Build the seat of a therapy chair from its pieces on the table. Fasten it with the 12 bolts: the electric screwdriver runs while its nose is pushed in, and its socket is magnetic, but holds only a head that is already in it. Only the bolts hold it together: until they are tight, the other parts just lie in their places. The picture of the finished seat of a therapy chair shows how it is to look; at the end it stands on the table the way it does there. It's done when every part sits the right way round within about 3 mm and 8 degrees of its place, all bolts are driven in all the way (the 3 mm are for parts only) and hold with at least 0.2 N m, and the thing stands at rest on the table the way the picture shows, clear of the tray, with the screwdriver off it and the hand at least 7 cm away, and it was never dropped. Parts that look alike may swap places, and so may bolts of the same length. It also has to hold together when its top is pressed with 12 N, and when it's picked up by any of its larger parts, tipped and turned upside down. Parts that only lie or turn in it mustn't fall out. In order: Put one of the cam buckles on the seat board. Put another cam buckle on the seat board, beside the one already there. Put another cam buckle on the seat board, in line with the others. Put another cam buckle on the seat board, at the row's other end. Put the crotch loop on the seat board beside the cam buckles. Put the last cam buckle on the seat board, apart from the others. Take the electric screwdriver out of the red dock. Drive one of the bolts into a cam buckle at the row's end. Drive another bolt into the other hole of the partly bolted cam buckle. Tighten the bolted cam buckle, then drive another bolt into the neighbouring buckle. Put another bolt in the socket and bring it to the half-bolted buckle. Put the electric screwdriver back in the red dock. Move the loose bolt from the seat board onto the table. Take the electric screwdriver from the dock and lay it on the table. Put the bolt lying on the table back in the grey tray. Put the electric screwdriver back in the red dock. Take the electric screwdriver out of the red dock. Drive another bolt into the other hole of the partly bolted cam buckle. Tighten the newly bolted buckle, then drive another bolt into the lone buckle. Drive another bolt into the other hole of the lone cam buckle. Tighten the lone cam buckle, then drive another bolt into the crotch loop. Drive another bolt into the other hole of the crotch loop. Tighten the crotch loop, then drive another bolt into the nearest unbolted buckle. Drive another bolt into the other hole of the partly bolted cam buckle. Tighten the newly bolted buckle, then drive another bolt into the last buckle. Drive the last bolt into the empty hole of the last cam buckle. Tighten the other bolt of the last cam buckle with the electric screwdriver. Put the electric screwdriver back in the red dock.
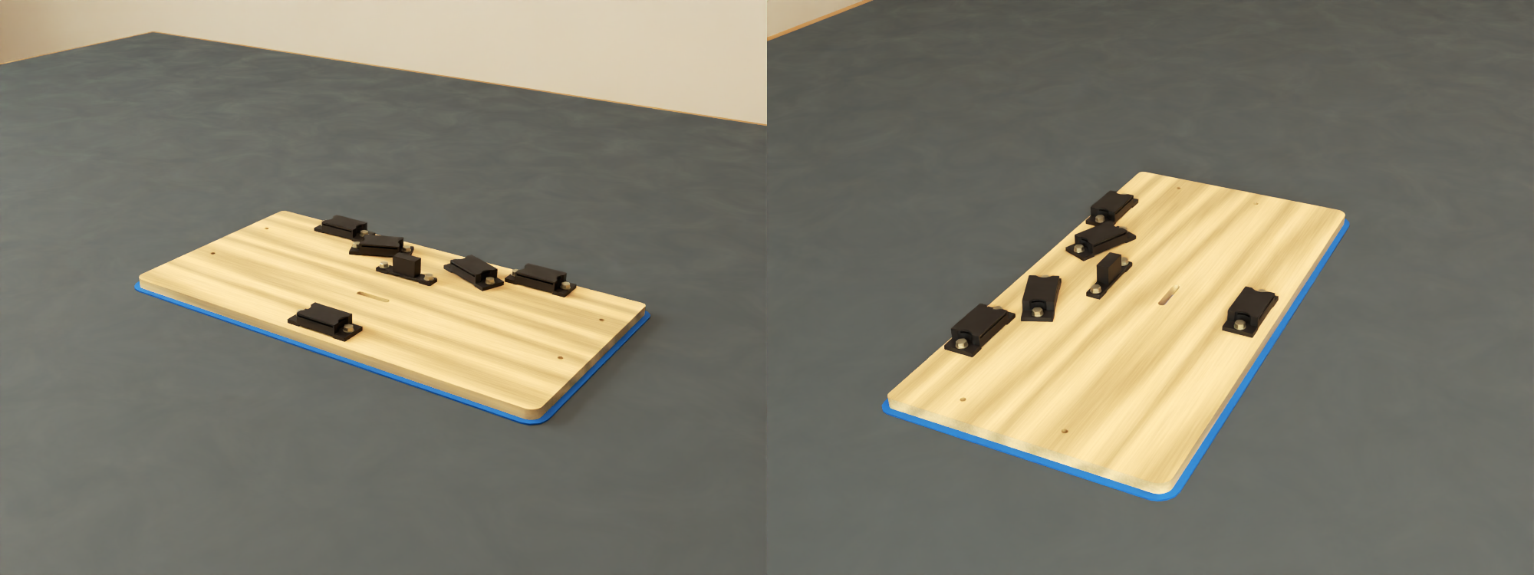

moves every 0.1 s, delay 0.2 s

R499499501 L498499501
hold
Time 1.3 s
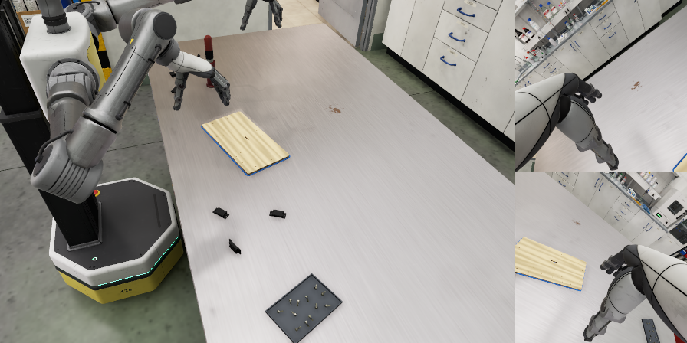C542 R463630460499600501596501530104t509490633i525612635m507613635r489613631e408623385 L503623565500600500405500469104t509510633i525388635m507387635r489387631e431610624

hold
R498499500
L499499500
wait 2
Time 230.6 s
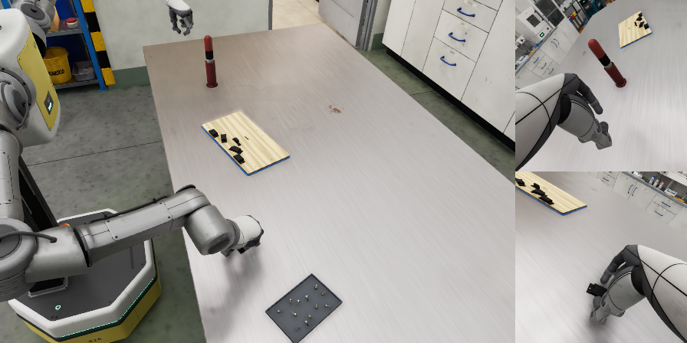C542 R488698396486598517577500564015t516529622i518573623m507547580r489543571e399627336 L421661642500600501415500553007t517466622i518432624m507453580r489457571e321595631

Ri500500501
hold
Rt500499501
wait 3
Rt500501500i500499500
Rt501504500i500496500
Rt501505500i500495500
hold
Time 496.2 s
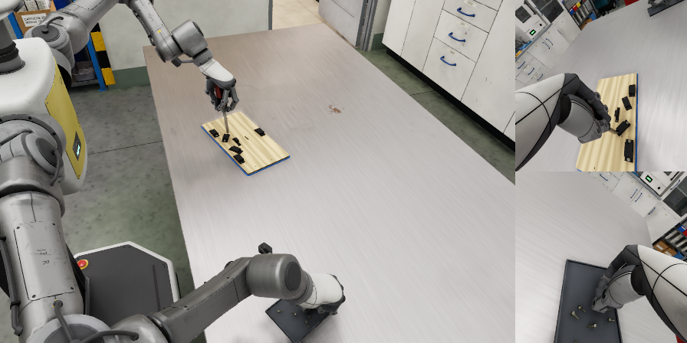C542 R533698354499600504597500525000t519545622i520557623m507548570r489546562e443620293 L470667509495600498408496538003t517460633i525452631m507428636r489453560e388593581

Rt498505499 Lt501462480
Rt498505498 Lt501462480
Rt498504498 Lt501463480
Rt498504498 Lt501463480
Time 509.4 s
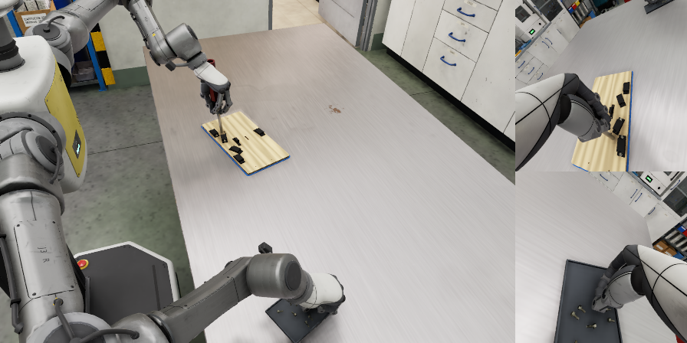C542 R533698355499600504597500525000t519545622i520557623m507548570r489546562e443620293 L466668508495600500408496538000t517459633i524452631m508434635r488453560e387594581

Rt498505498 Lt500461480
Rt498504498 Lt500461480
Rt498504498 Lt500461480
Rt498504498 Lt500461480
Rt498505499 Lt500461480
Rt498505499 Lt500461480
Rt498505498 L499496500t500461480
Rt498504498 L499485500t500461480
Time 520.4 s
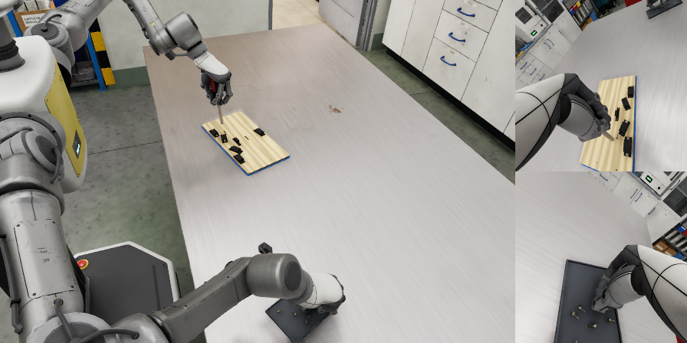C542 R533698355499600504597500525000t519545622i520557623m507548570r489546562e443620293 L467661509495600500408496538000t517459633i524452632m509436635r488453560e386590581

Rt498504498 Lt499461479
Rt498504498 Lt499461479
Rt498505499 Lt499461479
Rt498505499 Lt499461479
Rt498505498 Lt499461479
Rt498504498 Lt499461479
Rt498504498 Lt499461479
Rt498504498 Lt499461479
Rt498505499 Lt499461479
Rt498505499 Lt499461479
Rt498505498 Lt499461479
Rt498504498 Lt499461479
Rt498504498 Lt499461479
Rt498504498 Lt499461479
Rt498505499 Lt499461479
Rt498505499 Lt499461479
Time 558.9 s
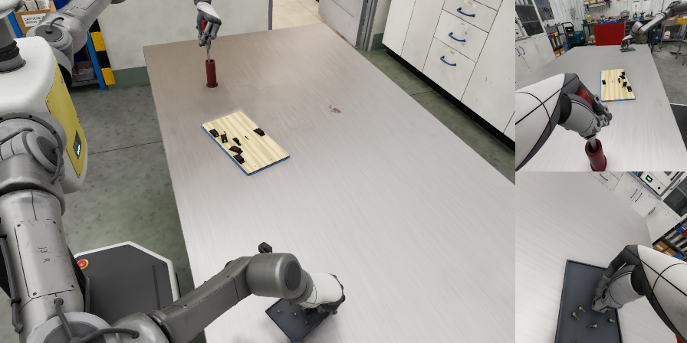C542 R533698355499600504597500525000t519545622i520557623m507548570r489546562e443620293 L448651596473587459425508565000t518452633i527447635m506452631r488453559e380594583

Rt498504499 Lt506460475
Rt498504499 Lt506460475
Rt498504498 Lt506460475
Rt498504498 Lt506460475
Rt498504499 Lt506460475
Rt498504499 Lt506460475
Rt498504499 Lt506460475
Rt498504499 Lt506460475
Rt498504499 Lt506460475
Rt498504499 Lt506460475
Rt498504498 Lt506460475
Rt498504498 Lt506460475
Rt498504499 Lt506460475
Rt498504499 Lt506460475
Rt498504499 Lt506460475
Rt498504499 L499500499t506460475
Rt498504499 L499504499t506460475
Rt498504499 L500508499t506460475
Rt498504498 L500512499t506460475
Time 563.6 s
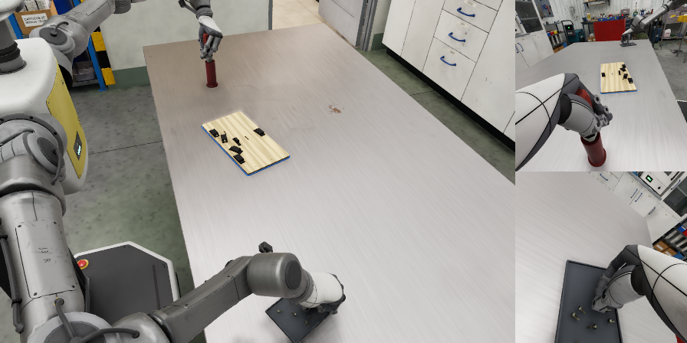C542 R533698355498600504597500525000t519545622i520557623m507548570r489546562e443620293 L449664597473587459425508565000t518451633i527447635m506452630r488453559e380603584

Rt498504499 Lt506460475
Rt498504499 Lt506460475
Rt498504499 Lt506460475
Rt498504498 Lt506460475
Rt498504498 Lt506460475
Rt498504498 Lt506460475
Rt498504499 Lt506460475
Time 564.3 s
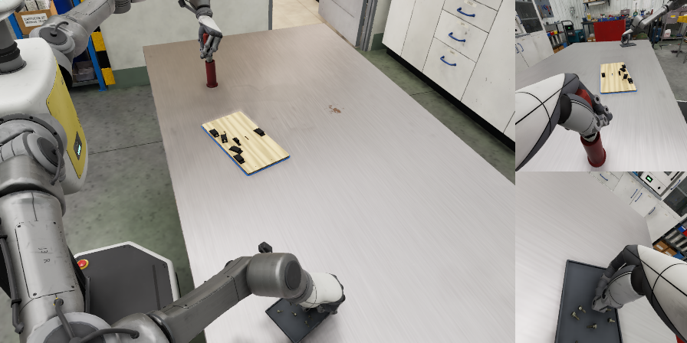C542 R533698355498600504597500525000t519545622i520557623m507548570r489546562e443620293 L449664596473587459425508565000t518451633i527447635m506452630r488453559e380603584

Rt498504499 Lt506460475m499511493
Rt498504499 Lt506460475
Rt498504498 Lt506460475
Rt498504498 Lt506460475
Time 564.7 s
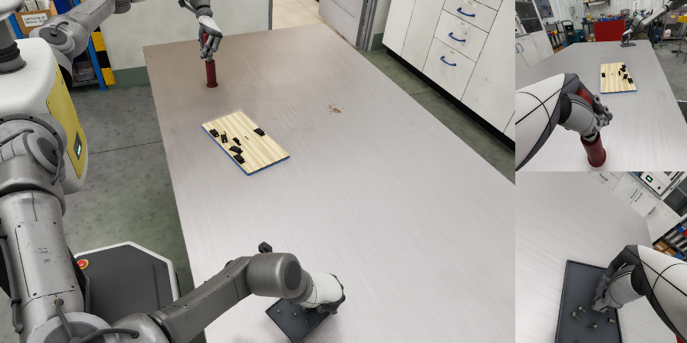C542 R533697355498600504597500525000t519545622i520557623m507548570r489546562e443620293 L449664596473587459425508565000t518451633i527447635m506452631r488453559e380603584

Rt498504498 Lt506460475
Rt498504499 Lt506460475
Rt498504499 Lt506460474m499511492
Rt498504499 Lt506460474
Rt498504498 Lt506460475
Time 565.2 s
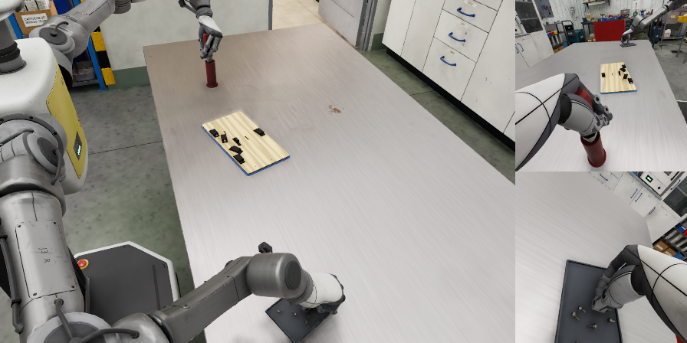C542 R533698355498600504597500525000t519545622i520557623m507548570r489546562e443620293 L449664596473587459425508565000t518451633i527447635m506453631r488453559e380603584

Rt498504498 Lt506460475
Rt498504498 Lt506460475
Rt498504499 Lt506460475
Rt498504499 Lt506460475
Rt498504499 Lt506460475
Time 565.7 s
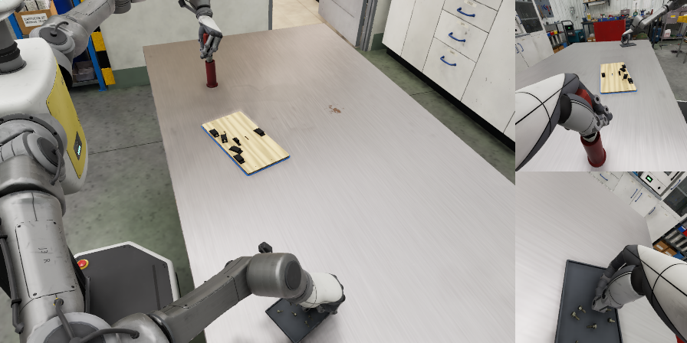C542 R533698355498600504597500525000t519545622i520557623m507548570r489546562e443620293 L449664596473587459425508565000t518451633i527447635m506453630r488453559e380603584

Rt498504498 Lt506460475
Rt498504498 Lt506460475
Rt498504498 Lt506460475
Rt498504499 Lt506460475
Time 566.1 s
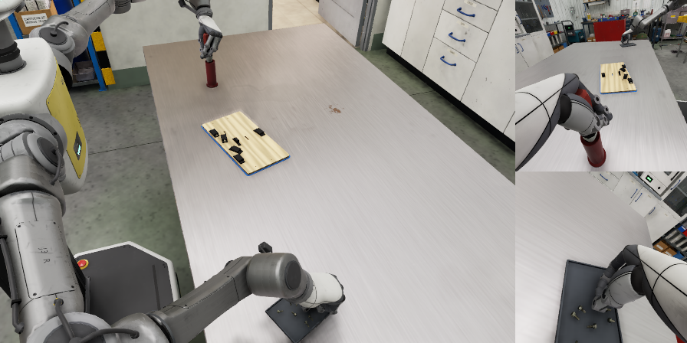C542 R533698355498600504597500525000t519545622i520557623m507548570r489546562e443620293 L449664596473587459425508565000t518451633i527447635m506453630r488453560e380603584

Rt498504499 Lt506460475
Rt498504499 Lt506460474
Rt498504498 Lt506460474
Rt498504498 Lt506460475
Rt498504498 Lt506460475
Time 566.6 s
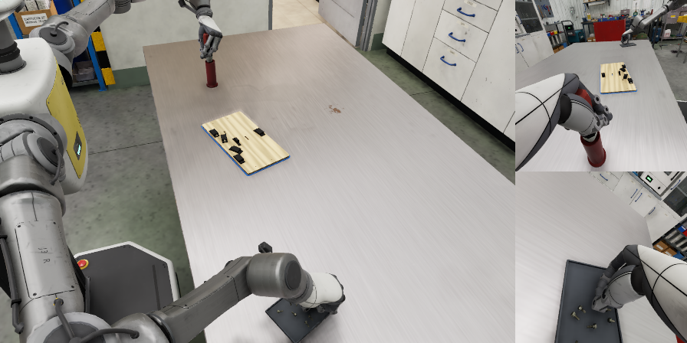C542 R533698355498600504597500525000t519545622i520557623m507548570r489546562e443620293 L449664596473587459425508565000t518451633i527447635m506453630r488453560e380603584

Rt498504499 Lt506460475
Rt498504499 Lt506460474
Rt498504499 Lt506460474
Rt498504498 Lt506460475
Rt498504498 Lt506460475
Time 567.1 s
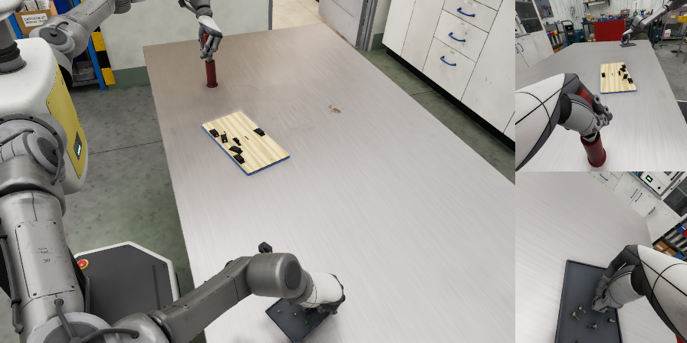C542 R533697355498600504597500525000t519545622i520557623m507548570r489546562e443620293 L449664596473587459425508565000t518451633i527447635m506453630r488453560e380603584

Rt498504498 Lt506460475
Rt498504499 Lt506460474
Rt498504499 Lt506460474
Rt498504499 Lt506460475
Rt498504498 Lt506460475
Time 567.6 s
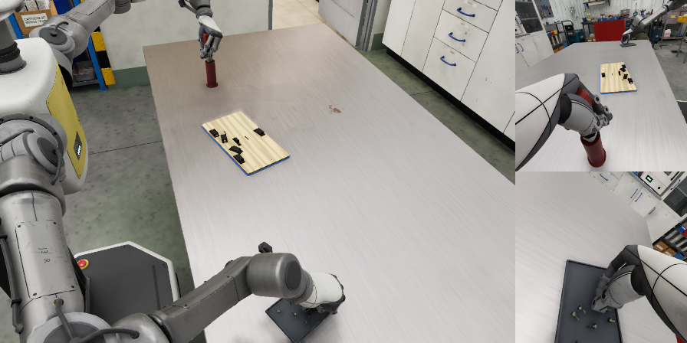C542 R533698355498600504597500525000t519545622i520557623m507548570r489546562e443620293 L449664596473587459425508565000t518451633i527447635m506453630r488453560e380603584

Rt498504498 Lt506460475
Rt498504498 Lt506460475
Rt498504499 Lt506460474
Rt498504499 Lt506460474
Rt498504499 Lt506460475
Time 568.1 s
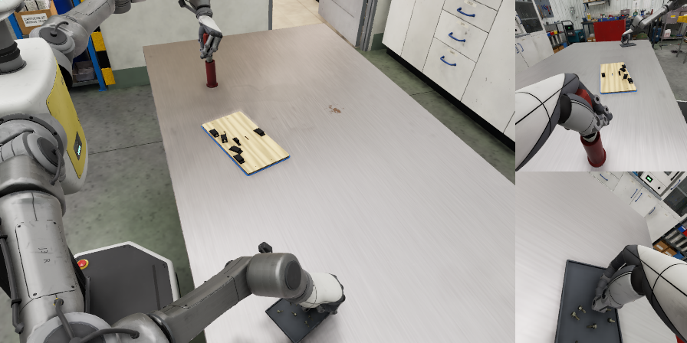C542 R533698355498600504597500525000t519545622i520557623m507548570r489546562e443620293 L449664596473587459425508565000t518451633i527447635m506453630r488453560e380603584

Rt498504498 Lt506460475
Rt498504498 Lt506460475
Rt498504498 Lt506460474
Rt498504499 Lt506460474
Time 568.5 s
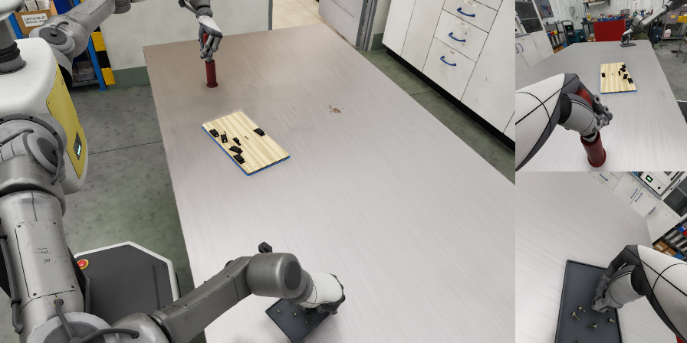C542 R533698355498600504597500525000t519545622i520557623m507548570r489546562e443620293 L449664596473587459425508565000t518451633i527447635m506453630r488453560e380603584

Rt498504499 Lt506460475
Rt498504499 Lt506460475
Rt498504498 Lt506460475
Rt498504498 Lt506460475
Rt498504498 Lt506460474
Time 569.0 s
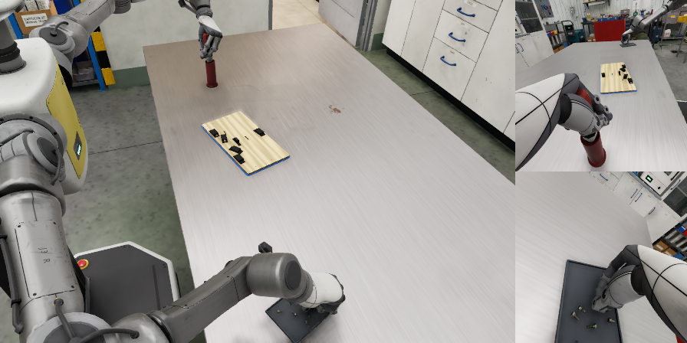C542 R533698355498600504597500525000t519545622i520557623m507548570r489546562e443620293 L449664596473587459425508565000t518451633i527447635m506453630r488453560e380603584

Rt498504499 Lt506460474
Rt498504499 Lt506460475
Rt498504499 Lt506460475
Rt498504498 L499500499t506460475
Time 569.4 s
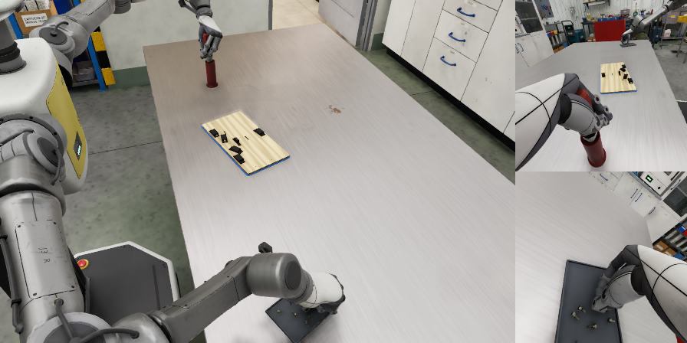C542 R533698355498600504597500525000t519545622i520557623m507548570r489546562e443620293 L449664596473587459425508565000t518451633i527447635m506453630r488453560e380603584

Rt498504498 L499501499t506460474
Rt498504498 L499503499t506460474
Rt498504499 L499504499t506460475
Rt498504499 L498504499t506460475
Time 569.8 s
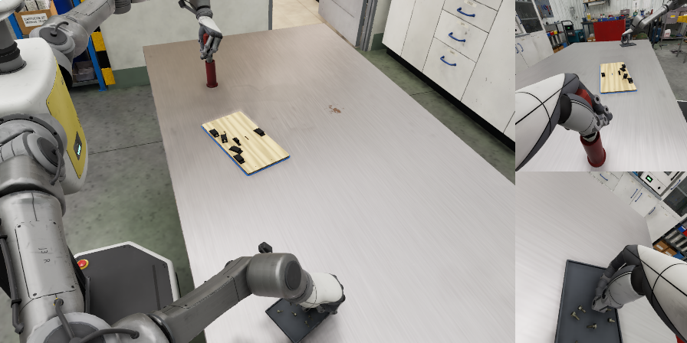C542 R533698355498600504597500525000t519545622i520557623m507548570r489546562e443620293 L449665596473587459425508565000t518450633i527447635m506453630r488453560e380604584

Rt498504499 L498503500t506460475
Rt498504498 Lt506460475
Rt498504498 Lt506460474
Rt498504499 Lt506460474i490524487
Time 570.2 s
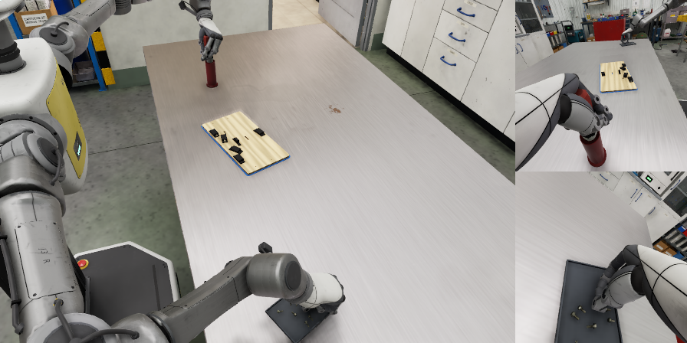C542 R533698355499600504597500525000t519545622i520557623m507548570r489546562e443620293 L449666596474587459425508566000t518450633i527447635m506453630r488453560e381604584

Rt498504499 Lt506460474
Rt498504499 Lt506460474
Rt498504498 Lt506460474
Rt498504498 Lt506460474
Rt498504498 Lt506460474
Rt498504499 Lt506460475
Rt498504499 L498501500t504468481i493518491m499506496r500501502
Rt498504499 Lt499495496i498499499m501486503r501502504
Rt498504498 Lt495527502i500474502m501471505r501502506
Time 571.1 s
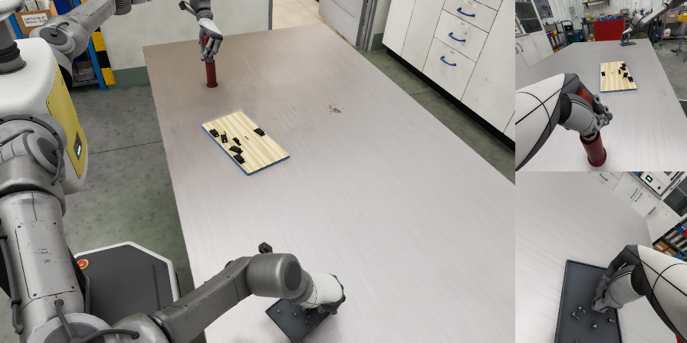C542 R533698355498600504597500525000t519545622i520557623m507548570r489546562e443620293 L449666596474587459425508566000t518450633i527447635m506453630r488453560e381604584

Rt498504498 Lt494537502i501470501m501465505r501502507
Rt498504498 L498501498t493543501i500473499m500469504r500502507
Rt498504499 Lt497520499i499485498m499483500r500501505
Rt498504499 Lt499505499r500501506
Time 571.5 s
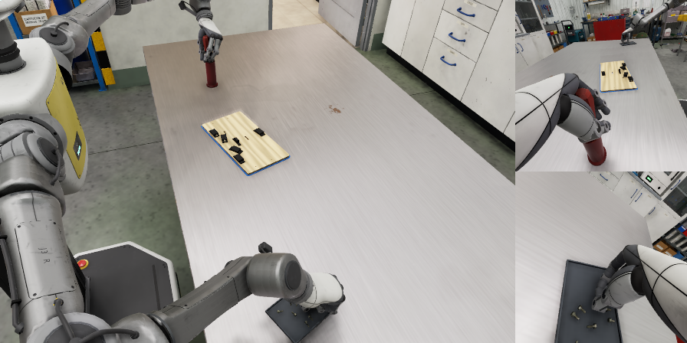C542 R533698355498600504597500525000t519545622i520557623m507548570r489546562e443620293 L449666597474587459425508565039t514477635i527421637m508423635r489455565e381604584

Rt498504499 Lt500497500r500501507
Rt498504498 Lr500500507
Rt498504498 Lr500500508
Rt498504499 L498500498
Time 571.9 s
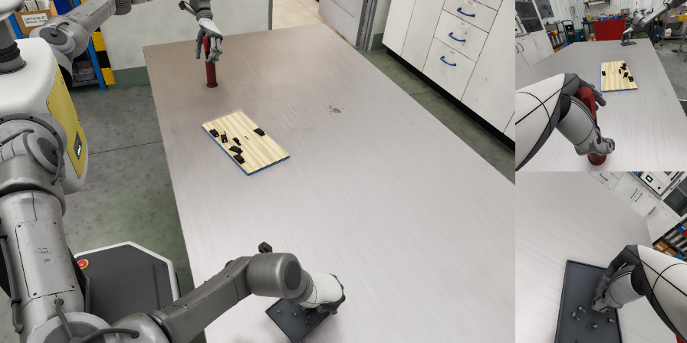C542 R533698355498600504597500525000t519545622i520557623m507548570r489546562e443620293 L449666597474587459425508565061t512488634i526411635m506411635r489457570e381604584

Rt498504499 L499498498
Rt498504499 L500494498r500499504
Rt498504498 L500489498r500499502
Rt498504498 L500481499
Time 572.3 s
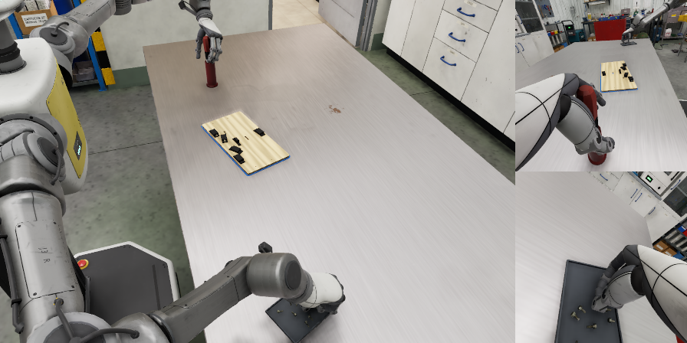C542 R533698355498600504597500525000t519545622i520557623m507548570r489546562e443620293 L449666597474587459424508565060t512487634i526411635m506411635r489457575e381604584

Rt498504498 L499474499r500499500
Rt498504499 L498469499r500499499
Rt498504499 L498465500r500499498
Rt498504499 L499465500r500500496e503486498
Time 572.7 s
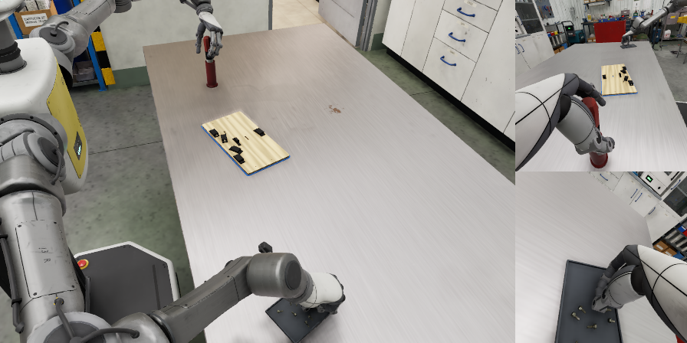C542 R533698355498600504597500525000t519545622i520557623m507548570r489546562e443620293 L449657597473587459425508565060t512487634i526411635m506411635r489456576e380600584

Rt498504498 L500468499r500501496
Rt498504498 L501469499
Rt498504499 L501469499
Rt498504499 L500473499
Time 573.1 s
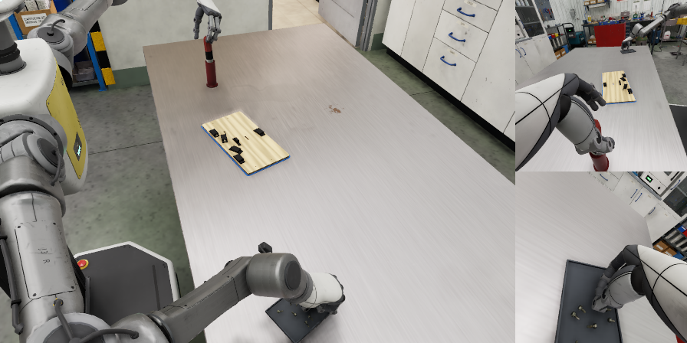C542 R533698355498600504597500525000t519545622i520557623m507548570r489546562e443620293 L449643597474587459425508565060t512487634i526411635m506411635r489456572e379595583

Rt498504499 L499481499
Rt498504498 L499490499
Rt498504498
Rt498504498
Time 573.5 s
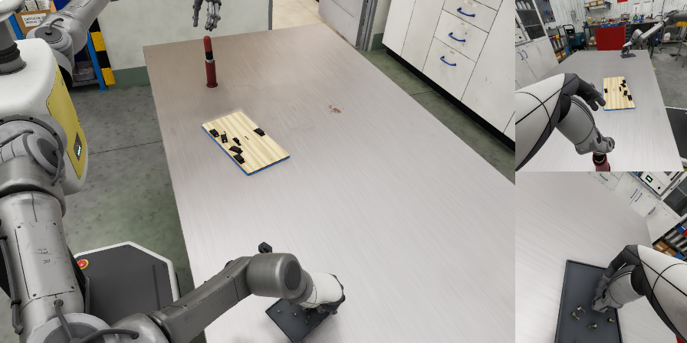C542 R533697355499600504597500525000t519545622i520557623m507548570r489546562e443620293 L449633597474587459425508565060t512487634i526411635m506411635r489457572e380592582

Rt498504499
Rt498504499
Rt498504499
Rt498504498
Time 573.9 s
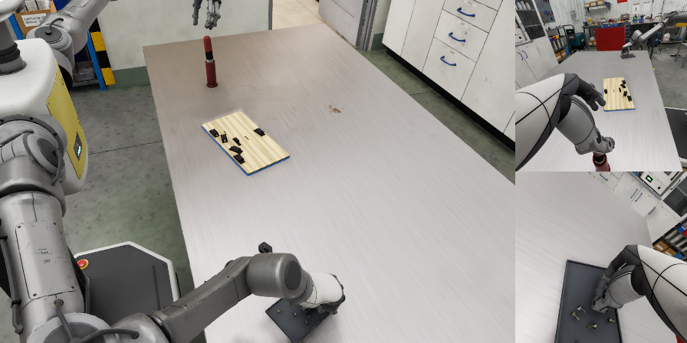C542 R533698355499600504597500525000t519545622i520557623m507548570r489546562e443620293 L449633597473587459425508565060t512487634i526411635m506411635r489457572e380592582

Rt498504498
Rt498504498
Rt498504499
Rt498504499
Rt498504499
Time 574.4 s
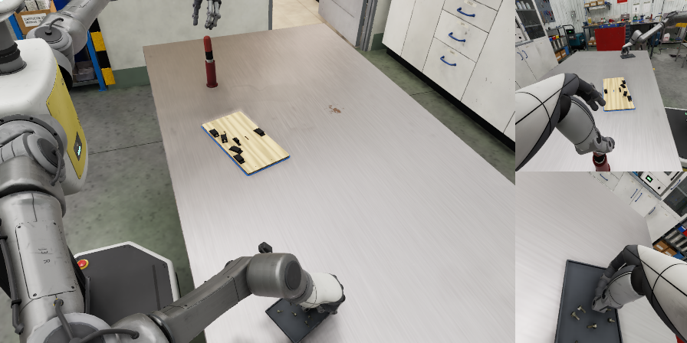C542 R533698355498600504597500525000t519545622i520557623m507548570r489546562e443620293 L450633597473587459425508565060t512487634i526411635m506411635r489457572e380592582

Rt498504498
Rt498504498
Rt498504498
Rt498504499
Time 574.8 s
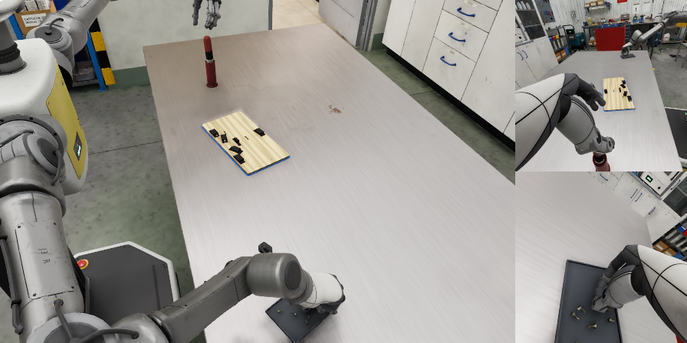C542 R533698355498600504597500525000t519545622i520557623m507548570r489546562e443620293 L449633597473587459425508565060t512487634i526411635m506411635r489457572e380592582

Rt498504499
Rt498504499
Rt498504498
Rt498504498
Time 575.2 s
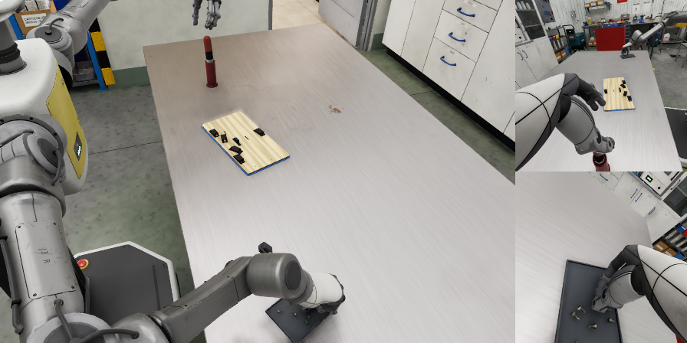C542 R533698355498600504597500525000t519545622i520557623m507548570r489546562e443620293 L449633597473587459425508565060t512487634i526411635m506411635r489457572e380592582

Rt498504498
Rt498504499
Rt498504499
Rt498504499
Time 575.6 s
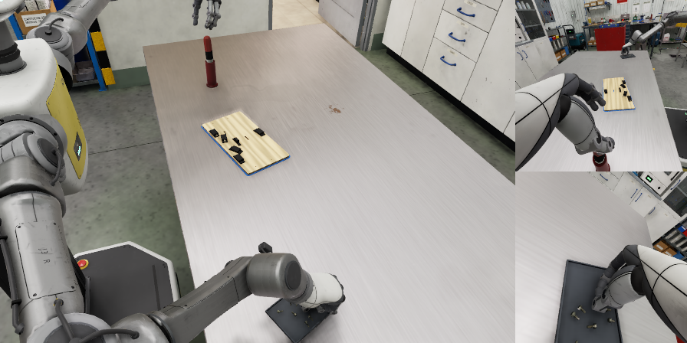C542 R533698355498600504597500525000t519545622i520557623m507548570r489546562e443620293 L450633597473587459425508565060t512487634i526411635m506411635r489457572e380592582

Rt498504498
Rt498504498
Rt498504498
Rt498504499
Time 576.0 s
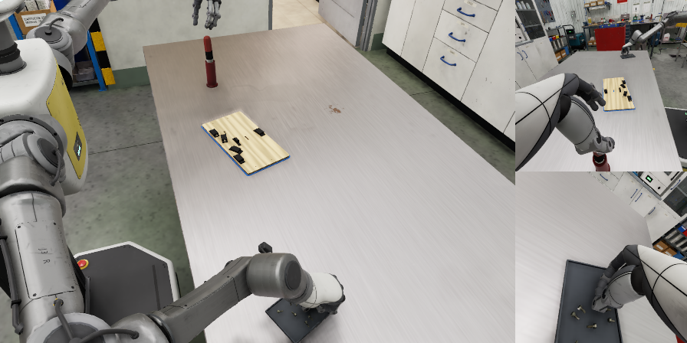C542 R533698355498600504597500525000t519545622i520557623m507548570r489546562e443620293 L449633597473587459425508565060t512487634i526411635m506411635r489457572e380592582

Rt498504499
Rt498504499
Rt498504498
Rt498504498
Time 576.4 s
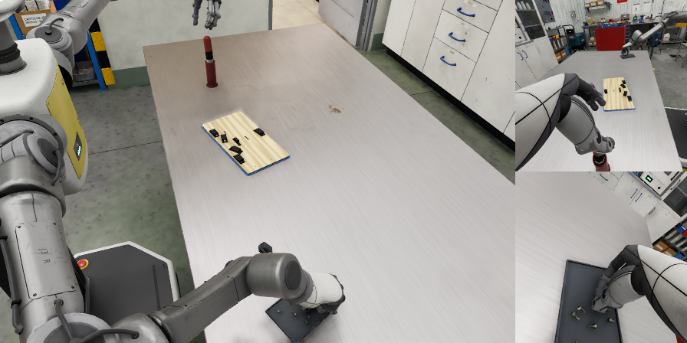C542 R533698355498600504597500525000t519545622i520557623m507548570r489546562e443620293 L449633597473587459425508565060t512487634i526411635m506411635r489457572e380592582

Rt498504498
Rt498504499
Rt498504499
Rt498504499
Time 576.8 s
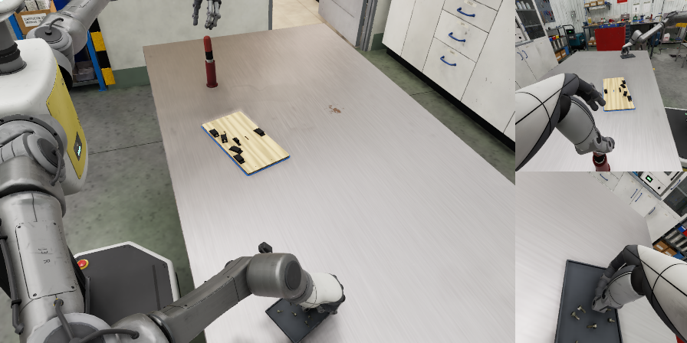C542 R533698355498600504597500525000t519545622i520557623m507548570r489546562e443620293 L450633597473587459425508565060t512487634i526411635m506411635r489457572e380592582

Rt498504498
Rt498504498
Rt498504498
Rt498504499
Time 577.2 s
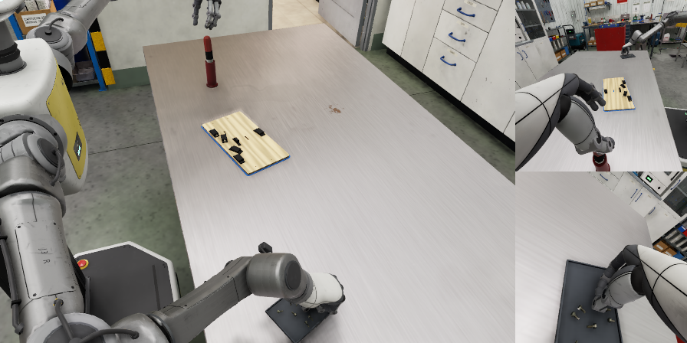C542 R533698355498600504597500525000t519545622i520557623m507548570r489546562e443620293 L449633597473587459425508565060t512487634i526411635m506411635r489457572e380592582

Rt498504499
Rt498504499
Rt498504498
Rt498504498
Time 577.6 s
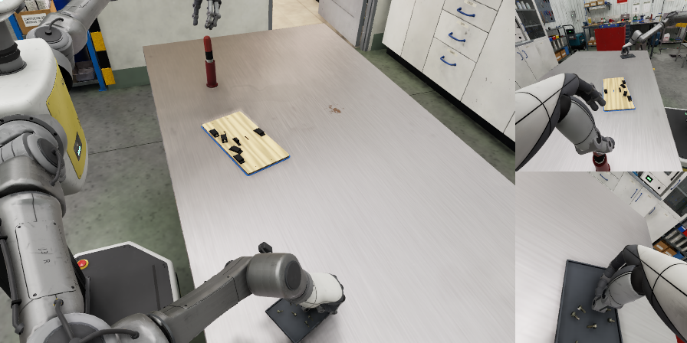C542 R533698355498600504597500525000t519545622i520557623m507548570r489546562e443620293 L449633597473587459425508565060t512487634i526411635m506411635r489457572e380592582

Rt498504498
Rt498504499 Lt500499500i499501500m500501500
Rt498504499 Lt502488496i497503502m500510497
Rt498504499 Lt506472482i494522502m499527484
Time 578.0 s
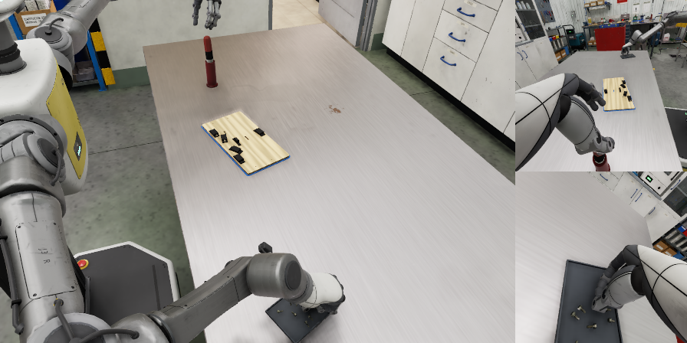C542 R533698355498600504597500525000t519545622i520557623m507548570r489546562e443620293 L450633597473587459425508565060t512487634i526411635m506411635r489457572e380592582

Rt498504498 Lt508469466i494529501m499537463
Rt498504498 Lt507478459i496528498m500529455
Rt498504498 Lt504491472i499517497m501515467
Rt498504499 Lt502498486i499505499
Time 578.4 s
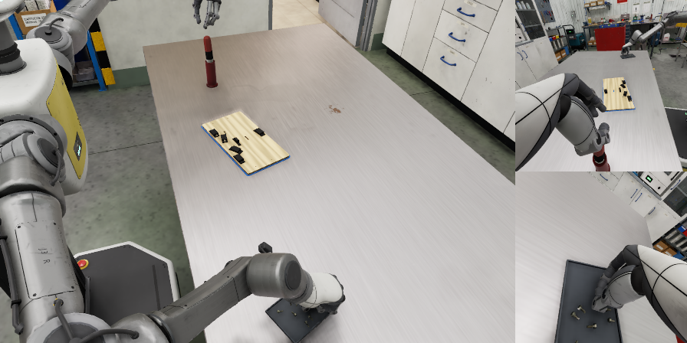C542 R533698355498600504597500525000t519545622i520557623m507548570r489546562e443620293 L449633597473587459425508565001t520456610i519434638m505445608r489457572e380592582

Rt498504499 Lt501500495i500504499m501502493
Rt498504499 Lt500500497m500500495
Rt498504498
Rt498504498
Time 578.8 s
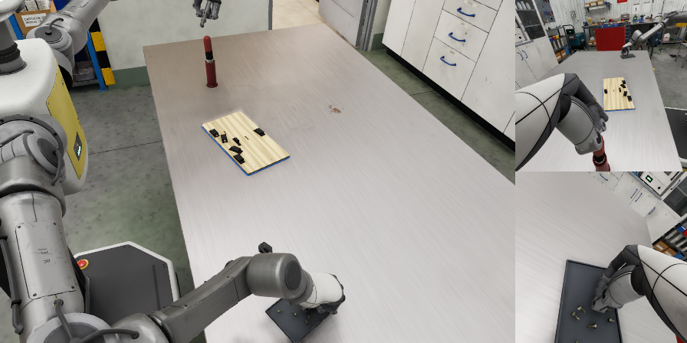C542 R533698355498600504597500525000t519545622i520557623m507548570r489546562e443620293 L449633597473587459425508565000t522452588i519446635m507453583r489457572e380592582

Rt498504498
Rt498504499
Rt498504499
Rt498504499
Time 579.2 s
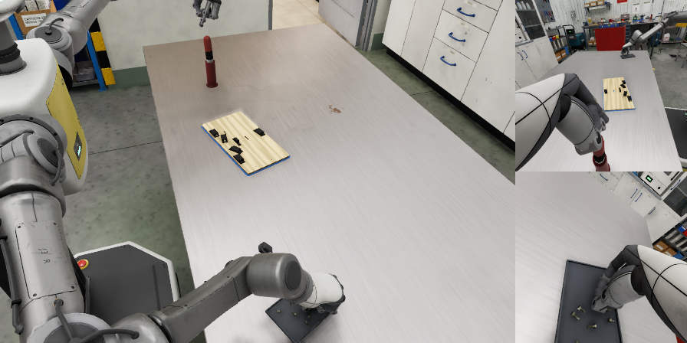C542 R533698355498600504597500525000t519545622i520557623m507548570r489546562e443620293 L450633597473587459425508565000t523452587i519448634m506453581r489457572e380592582

Rt498504498
Rt498504498
Rt498504498 Le503507501
Rt498504499 Le502513502
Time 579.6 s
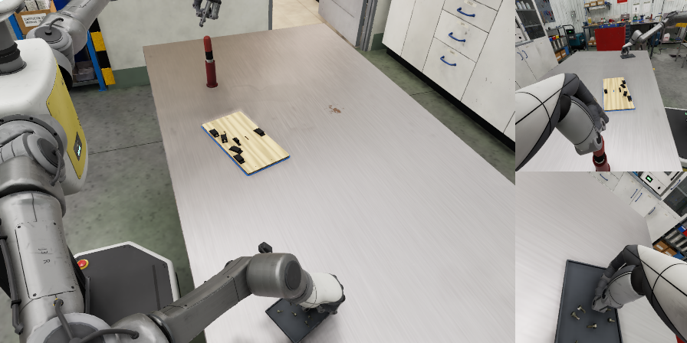C542 R533698355498600504597500525000t519545622i520557623m507548570r489546562e443620293 L449633597473587459425508565000t523452587i519448634m506453581r489457572e380592582

Rt498504499 Le502517503
Rt498504499 Le502517503
Rt498504498 L500499499e503518502
Rt498504498 Le504518502
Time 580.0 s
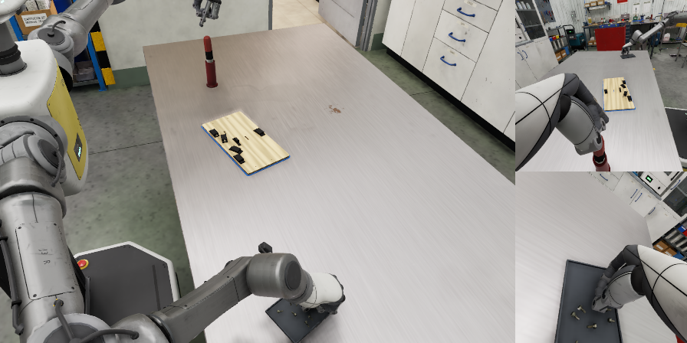C542 R533698355499600504597500525000t519545622i520557623m507548570r489546562e443620293 L449633597474587459425508565000t523452587i519448634m506453581r489457572e379598583

Rt498504498 Le505519501
Rt498504499 Le506520500
Rt498504499 Le507521500
Rt498504499 Le508518499
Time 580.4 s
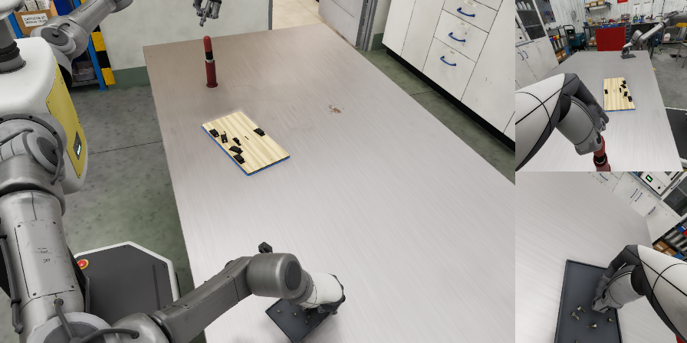C542 R533698355499600504597500525000t519545622i520557623m507548570r489546562e443621293 L450633597474587459425508565000t523452587i519448634m506453581r489457572e380606584

Rt498504498
Rt498504498
Rt498504499
Rt498504499
